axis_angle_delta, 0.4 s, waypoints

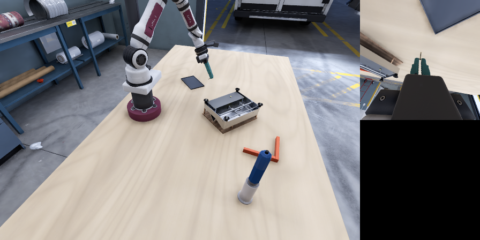R 286 307 94, 45 -4 -89, -8 99 -9, 6. Camera 400 -648 591, -23 71 -66, 95 30 0

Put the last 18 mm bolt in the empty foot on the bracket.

position: 7.7 -4.2 3.3; rotation: 0.01 -0.97 -0.24 27.5; gripper: 0.4
